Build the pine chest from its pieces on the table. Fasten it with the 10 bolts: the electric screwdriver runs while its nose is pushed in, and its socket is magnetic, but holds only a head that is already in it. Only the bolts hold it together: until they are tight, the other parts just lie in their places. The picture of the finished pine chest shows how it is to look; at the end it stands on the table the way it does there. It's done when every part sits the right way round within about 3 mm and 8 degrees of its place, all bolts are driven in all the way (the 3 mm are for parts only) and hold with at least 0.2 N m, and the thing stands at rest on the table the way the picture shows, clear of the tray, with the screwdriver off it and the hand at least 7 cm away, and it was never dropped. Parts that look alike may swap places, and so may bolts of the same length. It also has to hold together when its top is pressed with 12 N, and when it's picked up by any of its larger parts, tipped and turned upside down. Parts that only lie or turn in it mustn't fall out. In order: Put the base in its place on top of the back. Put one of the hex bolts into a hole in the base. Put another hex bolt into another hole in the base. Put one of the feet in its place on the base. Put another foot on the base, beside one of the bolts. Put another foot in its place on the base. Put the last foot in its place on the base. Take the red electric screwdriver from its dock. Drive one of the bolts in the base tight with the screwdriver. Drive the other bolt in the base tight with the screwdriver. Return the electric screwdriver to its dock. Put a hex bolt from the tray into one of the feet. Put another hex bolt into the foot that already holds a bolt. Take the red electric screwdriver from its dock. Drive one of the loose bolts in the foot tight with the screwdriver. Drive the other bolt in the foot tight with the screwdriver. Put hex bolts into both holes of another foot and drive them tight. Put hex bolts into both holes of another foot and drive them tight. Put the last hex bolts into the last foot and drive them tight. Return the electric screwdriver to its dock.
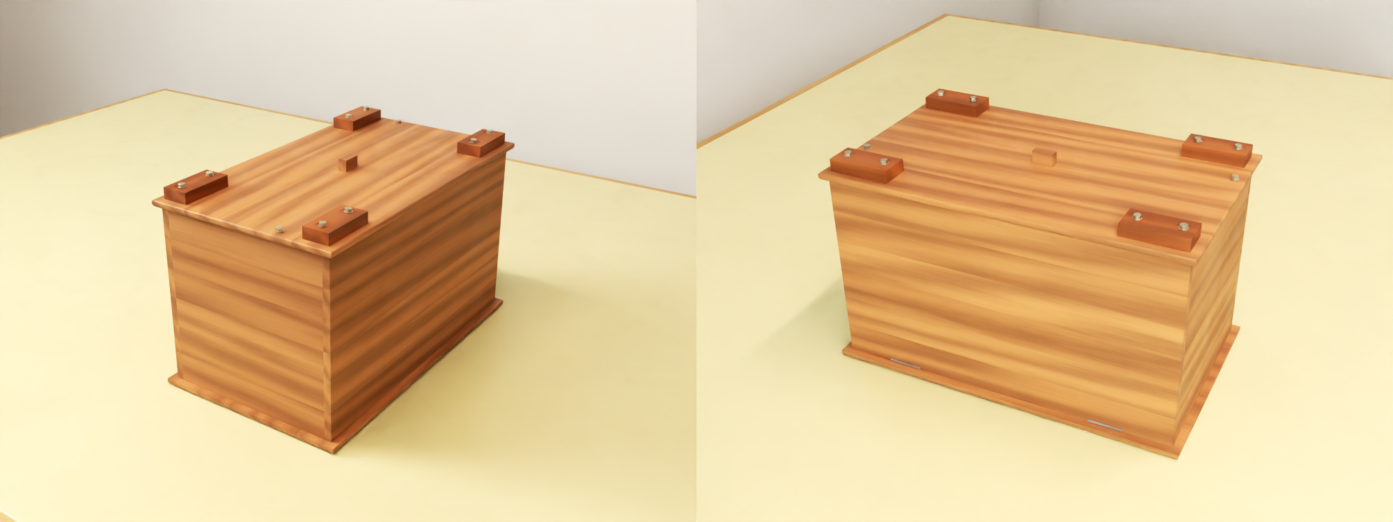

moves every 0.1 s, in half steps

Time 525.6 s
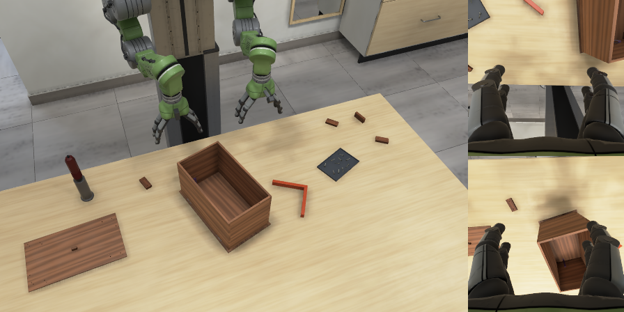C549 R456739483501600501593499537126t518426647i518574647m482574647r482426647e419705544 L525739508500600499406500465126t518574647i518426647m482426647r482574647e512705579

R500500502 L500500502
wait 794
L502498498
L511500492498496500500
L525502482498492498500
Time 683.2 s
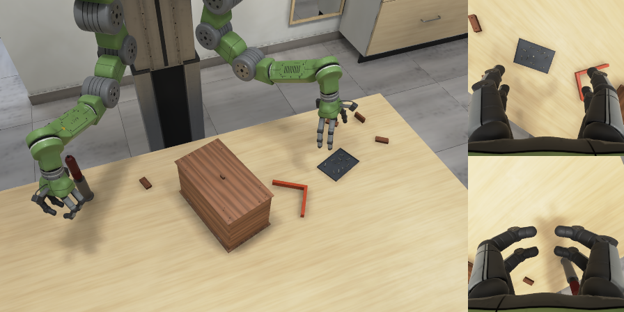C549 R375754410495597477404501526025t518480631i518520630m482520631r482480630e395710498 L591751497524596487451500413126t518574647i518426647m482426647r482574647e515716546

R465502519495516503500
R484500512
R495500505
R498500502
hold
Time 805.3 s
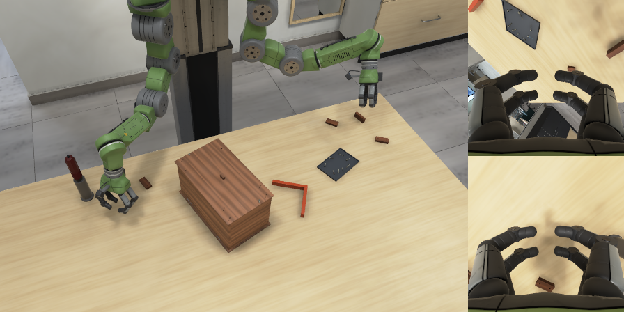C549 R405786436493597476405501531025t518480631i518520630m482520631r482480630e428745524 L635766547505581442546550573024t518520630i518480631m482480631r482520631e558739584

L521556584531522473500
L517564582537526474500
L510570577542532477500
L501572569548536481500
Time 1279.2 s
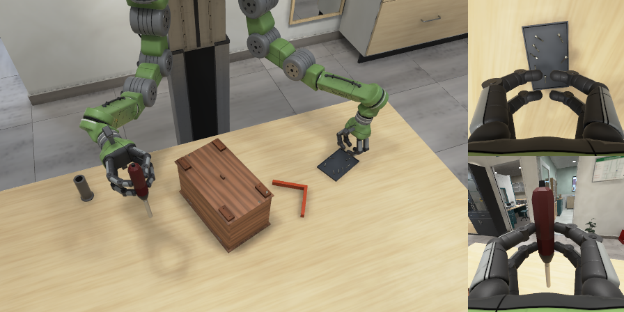C549 R447689391559499419419505441023t519479645i518518644m482519644r482480644e423721512 L613784506485598490442500581010t518513630i518487631m482487631r482514631e563728561

L498554502
L500536502
L500518500
L500508502
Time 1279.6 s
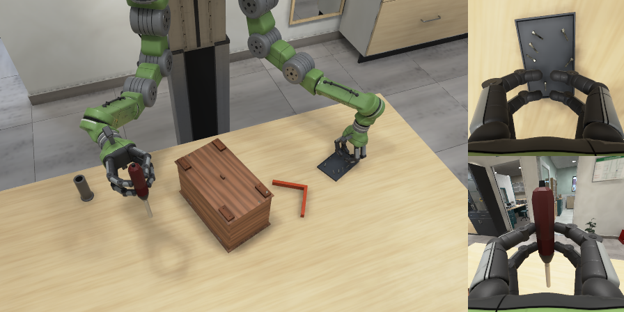C549 R447689391559499419419505441023t519479645i518518644m482519644r482480644e423721512 L613795505485598490442500581010t518513630i518487631m482487631r482514631e562731561

hold
hold
hold
Le503482496
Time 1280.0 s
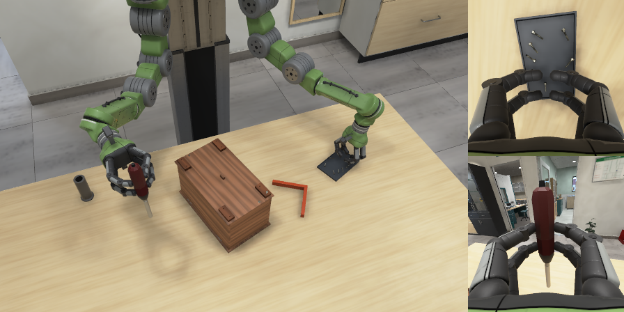C549 R447689391559499419419505441023t519479645i518518644m482519644r482480644e423721512 L613795505485598489442500581010t518513630i518487631m482487631r482514631e562731562

Re500498498
hold
hold
hold
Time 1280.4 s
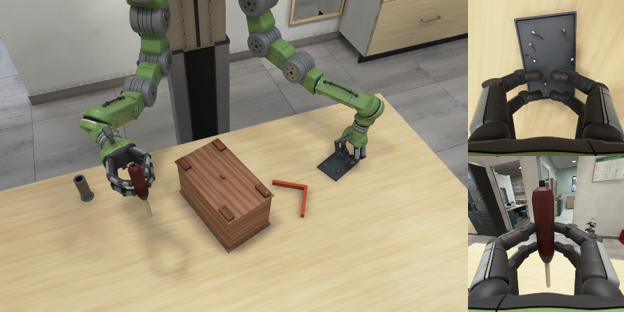C549 R447689391559499419419505441023t519479645i518518644m482519644r482480644e423721512 L613795505485598489442500581010t518513630i518487631m482487631r482514631e562730561

hold
hold
hold
hold
hold
hold
hold
hold
hold
hold
Rr499531485
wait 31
Ri499471485r499531485
Ri499471485r499531485
Ri499471485r499531485
Ri499471485r499531485
Ri499471485r499531485
Ri499471485r499531485
Ri499471485r499531485
Ri499471485r499531485
Ri499471485r499531485
Rr499531485
Rr499531485
Rr499531485
Rr499531485
Rr499531485
Rr499531485
Rr499531485
Rr499531485
Rr499531485
Rr499531485
Rr499531485
Rr499531485
Rr499531485
Rr499531485
Rr499531485
Rm499471487r499531485
Rm499471487r499531485
Rr499531485
Ri499471485m499471486r499531485
Ri499471485m499471486r499531485
Ri499471485m499471486r499531485
Ri499471485m499471486r499531485
Ri499471485m499471486r499531485
Ri499471485m499471486r499531485
Ri499471485m499471486r499531485
Ri499471485m499471486r499531485
Ri499471485m499471486r499531485
Ri499471485m499471486r499531485
Ri499471485m499471486r499531485
Ri499471485m499471486r499531485
Ri499471485m499471486r499531485 L498502502500498500500
Ri499471485m499471486r499531485 L498506502500496500500
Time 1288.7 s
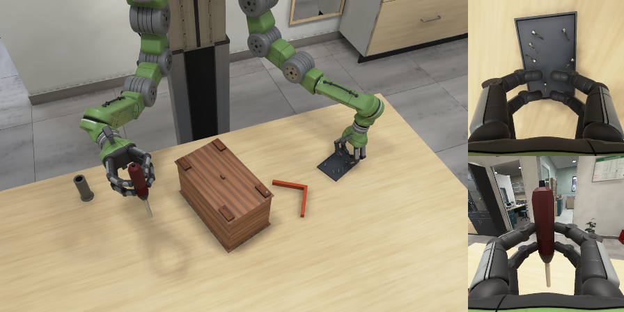C549 R447689391559499419419505441023t519479645i518518644m482519644r482480644e423721512 L612796505485598489441500581010t518513630i518487631m482487631r482514631e562730561

Ri499471485m499471486r499531485 L498514500500492500500
Ri499471485m499471486r499531485 L500520498500486498500
Ri499471485m499471486r499531485 L500522498500488498500
Ri499471485m499471486r499531485 L500520500500492500500
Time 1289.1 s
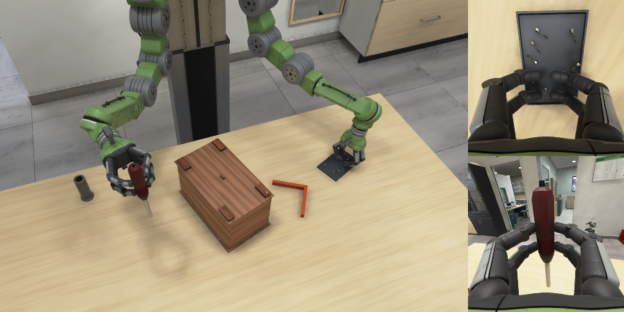C549 R447689391559499419419505441023t519479645i518518644m482519644r482480644e423721512 L613800505487599489435500576010t518513630i518487631m482487631r482514631e562731561

Ri499471485m499471486r499531485 L500514502
Ri499471485m499471486r499531485 L500510502498498500500
Ri499471485m499471486r499531485 L499506504
Ri499471485m499471486r499531485 L497506504t500499500i500501500m500501500r500499500
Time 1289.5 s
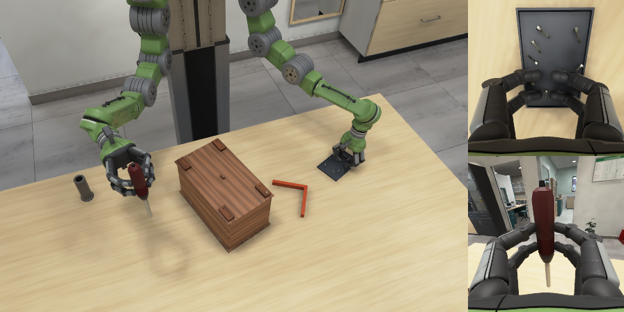C549 R447689391559499419419505441023t519479645i518518644m482519644r482480644e423721512 L613802504487598488434501575010t518513630i518487631m482487630r482513630e562732561

Ri499471485m499471486r499531485 Li500502499m500502499r500498499
Ri499471485m499471486r499531485 Lt500497498i500505497m500505498r500495498
Ri499471485m499471486r499531485 L500504502t500496497i500507496m500507497r500493497
Ri499471485m499471486r499531485 Lt500496498i500507497m500507498r500493498
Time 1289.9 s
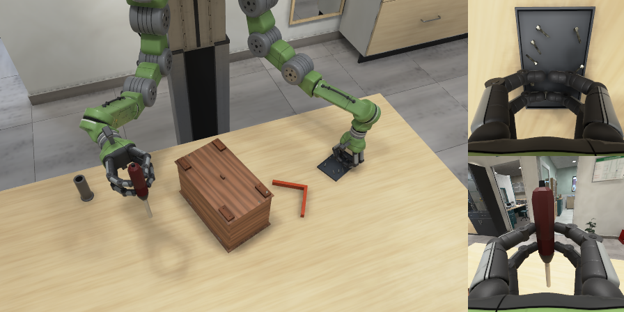C549 R447690391559499419419505441023t519479645i518518644m482519644r482480644e423721512 L613802504487598488434501575000t518509628i518493627m482493628r482508628e562732562

Ri499471485m499471486r499531485 Lt500497499i500505498m500505498r500495498
Ri499471485m499471486r499531485 Lt500498500i500502500m500502499r500497499
Ri499471485m499471486r499531485 Lm500503499
Ri499471485m499471486r499531485 Li500503499m500504498r500496498
Ri499471485m499471486r499531485 Lt500498499
Ri499471485m499471486r499531485 Li500502499m500503499r500497499
Ri499471485m499471486r499531485 Lt500499499
Ri499471485m499471486r499531485 Lt500498499i500502499m500504498r500496498
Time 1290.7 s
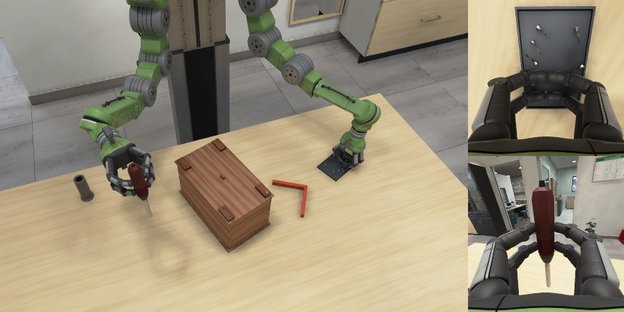C549 R447689391559499419419505441023t519479645i518518644m482519644r482480644e423721512 L613802504487598488434501575000t518507628i518495628m482493628r482507628e562732561

Ri499471485m499471486r499531485
Ri499471485m499471486r499531485
Ri499471485m499471486r499531485
Ri499471485m499471486r499531485
Ri499471485m499471486r499531485
Ri499471485m499471486r499531485
Ri499471486m499471486r499531485
Ri499471486m499471486r499531485
Ri499471485m499471486r499531485
Ri499471485m499471486r499531485 Le508454491
Ri499471485m499471486r499531485e500498498
Ri499471486m499471486r499531485
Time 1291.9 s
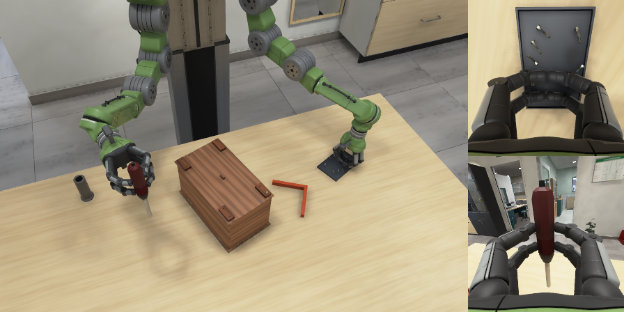C549 R447690392559499419419505441023t519479645i518518644m482519644r482480644e423720513 L613802504487598488434501575000t518507628i518495628m482493628r482507628e563727561

Ri499471486m499471486r499531485 Lt500499500m500503499r500497499
Ri499471485m499471486r499531485 L498494502i500501500m500502500r500498500
Ri499471485m499471486r499531485 L500484502t500501500i500500501m500501500
Ri499471486m499471486r499531485 L500476502r500499500
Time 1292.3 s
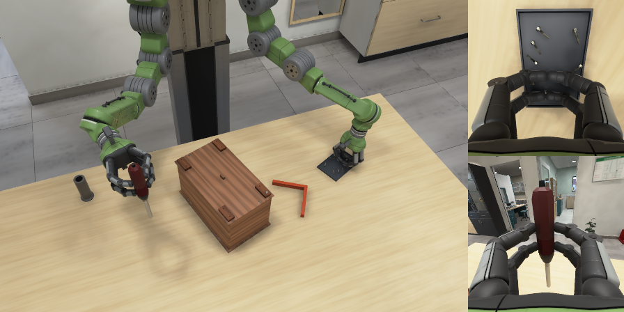C549 R447690391559499419419505441023t519479645i518518644m482519644r482480644e423721512 L613801504487598488434501575000t518508629i518494629m482493629r482507629e562727561

Ri499471486m499471486r499531485 L500474502i500499500
Ri499471486m499471486r499531485 L498480502t500498500i500501500m500502500r500498500
Ri499471485m499471486r499531485
Ri499471485m499471486r499531485
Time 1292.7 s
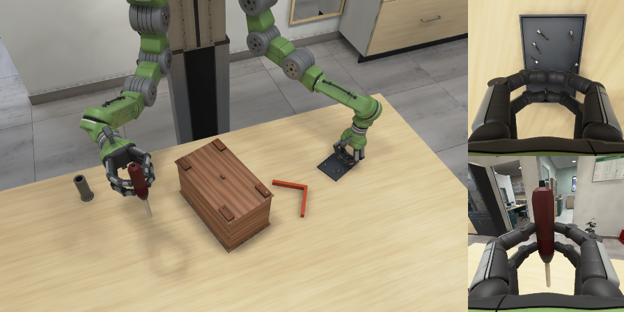C549 R447689391559499419419505441023t519479645i518518644m482519644r482480644e423721512 L612798504487598488434500575000t518508629i518494629m482493629r482507629e562726561

Ri499471486m499471486r499531485
Ri499471486m499471486r499531485
Ri499471486m499471486r499531485
Ri499471485m499471486r499531485
Ri499471485m499471486r499531485
Ri499471486m499471486r499531485
Ri499471486m499471486r499531485
Ri499471486m499471486r499531485
Ri499471486m499471486r499531485
Ri499471486m499471486r499531485
Ri499471486m499471486r499531485
Ri499471486m499471486r499531485
Ri499471486m499471486r499531485
Ri499471486m499471486r499531485
Ri499471486m499471486r499531485
Ri499471486m499471486r499531485
Ri499471486m499471486r499531485
Ri499471486m499471486r499531485
Ri499471486m499471486r499531485
Ri499471486m499471486r499531485
Ri499471486m499471486r499531485
Ri499471486m499471486r499531485
Ri499471486m499471486r499531485
Ri499471486m499471486r499531485
Ri499471486m499471486r499531485
Ri499471486m499471486r499531485
Ri499471486m499471486r499531485
Ri499471486m499471486r499531485
Ri499471486m499471486r499531485
Ri499471486m499471486r499531485
Ri499471486m499471486r499531485
Ri499471486m499471486r499531485
Ri499471486m499471486r499531485
Ri499471486m499471486r499531485
Ri499471486m499471486r499531485
Ri499471486m499471486r499531485
Ri499471486m499471486r499531485
Ri499471486m499471486r499531485
Ri499471486m499471486r499531485
Ri499471486m499471486r499531485
Ri499471486m499471486r499531485
Ri499471486m499471486r499531485
Ri499471486m499471486r499531485
Ri499471486m499471486r499531485
Ri499471486m499471486r499531485
Ri499471486m499471486r499531485
Ri499471486m499471486r499531485
Ri499471486m499471486r499531485
Ri499471486m499471486r499531485
Ri499471486m499471486r499531485
Ri499471486m499471486r499531485
Ri499471486m499471486r499531485
Ri499471486m499471486r499531485
Ri499471486m499471486r499531485
Ri499471486m499471486r499531485
Ri499471486m499471486r499531485
Ri499471486m499471486r499531485
Ri499471486m499471486r499531485
Ri499471486m499471486r499531485
Ri499471486m499471486r499531485
Ri499471486m499471486r499531485
Ri499471486m499471486r499531485
Ri499471486m499471486r499531485
Ri499471486m499471486r499531485
Ri499471486m499471486r499531485
Ri499471486m499471486r499531485
Ri499471486m499471486r499531485
Ri499471486m499471486r499531485
Ri499471486m499471486r499531485
Ri499471486m499471486r499531485
Ri499471486m499471486r499531485
Ri499471486m499471486r499531485
Ri499471486m499471486r499531485
Ri499471486m499471486r499531485
Ri499471486m499471486r499531485
Ri499471486m499471486r499531485
Ri499471486m499471486r499531485
Ri499471486m499471486r499531485
Ri499471486m499471486r499531485
Ri499471486m499471486r499531485
Ri499471486m499471486r499531485
Ri499471486m499471486r499531485
Ri499471486m499471486r499531485
Ri499471486m499471486r499531485
Ri499471486m499471486r499531485
Ri499471486m499471486r499531485
Ri499471486m499471486r499531485
Ri499471486m499470486r499531485
Ri499471486m499470486r499531485
Ri499471486m499471486r499531485
Ri499471486m499471486r499531485
Ri499471486m499471486r499531485
Ri499471486m499471486r499531485
Ri499471486m499471486r499531485
Ri499471486m499470486r499531485
Ri499471486m499470486r499531485
Ri499471486m499471486r499531485
Ri499471486m499471486r499531485
Ri499471486m499471486r499531485
Ri499471486m499470486r499531485
Ri499471486m499470486r499531485
Ri499471486m499471486r499531485
Ri499471486m499471486r499531485
Ri499471486m499470486r499531485
Ri499471486m499470486r499531485
Ri499471486m499470486r499531485
Ri499471486m499471486r499531485
Ri499471486m499471486r499531485
Ri499471486m499470486r499531485
Ri499471486m499470486r499531485
Ri499471486m499470486r499531485
Ri499471486m499471486r499531485
Ri499471486m499470486r499531485
Ri499471486m499470486r499531485
Ri499471486m499470486r499531485
Ri499471486m499470486r499531485
Ri499471486m499470486r499531485
Ri499471486m499470486r499531485
Ri499471486m499470486r499531485
Ri499471486m499470486r499531485
Ri499471486m499470486r499531485
Ri499471486m499470486r499531485
Ri499471486m499470486r499531485 L500494502
Ri499471486m499470486r499531485 L496486499
